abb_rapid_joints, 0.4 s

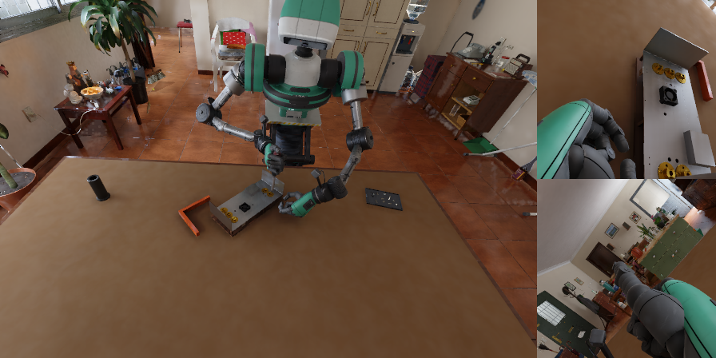R joints 10 45 -38 129 128 28 -7, 483 -48 986, 48 87 7, 87 -49 9, 0, tips 67 94 79, 22 39 72, 5 33 61, -11 32 61, -28 42 71. L joints 51 13 -45 66 83 -68 21, 514 -69 810, -61 -62 -50, -79 49 37, 1, tips 17 -35 106, 18 -59 108, 6 -43 74, -10 -41 66, -21 -39 59. Torso joints 229. Base. Camera 1157 -175 1515, -74 5 -68, 1 100 7
T_ROB_R: MoveAbsJ [10.3,44.7,-37.5,128.9,127.5,28.0,-6.8], vmax, fine, tool0;
T_ROB_R: g_MoveTo 0.0;
T_ROB_R: Set_thumb [66.8,93.9,79.4];
T_ROB_R: Set_index [21.7,39.4,72.2];
T_ROB_R: Set_middle [5.3,33.0,61.1];
T_ROB_R: Set_ring [-11.4,31.9,60.8];
T_ROB_R: Set_little [-28.1,41.9,71.2];
T_ROB_L: MoveAbsJ [50.6,13.4,-44.5,65.6,83.2,-67.5,21.4], vmax, fine, tool0;
T_ROB_L: g_MoveTo 1.3;
T_ROB_L: Set_thumb [17.5,-34.7,106.1];
T_ROB_L: Set_index [18.4,-58.8,107.5];
T_ROB_L: Set_middle [5.9,-43.1,73.6];
T_ROB_L: Set_ring [-9.5,-40.6,66.3];
T_ROB_L: Set_little [-21.4,-38.8,59.5];
Set_torso [229.3];
Set_base [0.0,0.0,0.0];

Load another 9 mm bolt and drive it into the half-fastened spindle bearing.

T_ROB_R: MoveAbsJ [14.0,47.7,-38.7,132.4,134.9,31.4,-10.8], vmax, fine, tool0;
T_ROB_R: Set_thumb [64.0,95.3,79.7];
T_ROB_R: Set_index [22.0,40.4,69.0];
T_ROB_R: Set_middle [5.2,35.5,57.9];
T_ROB_R: Set_ring [-11.6,33.3,58.0];
T_ROB_R: Set_little [-28.3,42.5,69.7];
T_ROB_L: MoveAbsJ [48.5,18.0,-40.6,67.1,89.4,-73.0,6.9], vmax, fine, tool0;
T_ROB_L: g_MoveTo 4.7;
T_ROB_L: Set_thumb [17.4,-32.7,106.1];
T_ROB_L: Set_index [17.4,-61.8,107.5];
T_ROB_L: Set_middle [5.7,-43.0,73.7];
T_ROB_L: Set_ring [-9.5,-40.6,66.4];
T_ROB_L: Set_little [-21.3,-38.8,59.5];
Set_base [0.0,0.1,0.0];
